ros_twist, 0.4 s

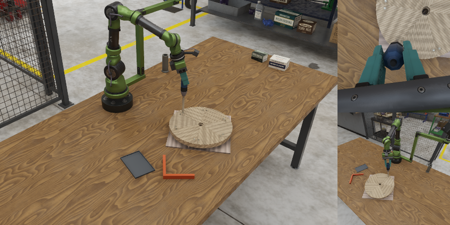R 360 130 235, 20 23 -95, 72 -69 -1, 31. Camera 1272 -1065 1079, -53 63 -57, 76 65 2

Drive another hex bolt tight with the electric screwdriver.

twist: {linear: {x: 0.000, y: 0.000, z: -0.013}, angular: {x: 0.00, y: 0.00, z: 0.00}}
gripper: {position: 0.000}
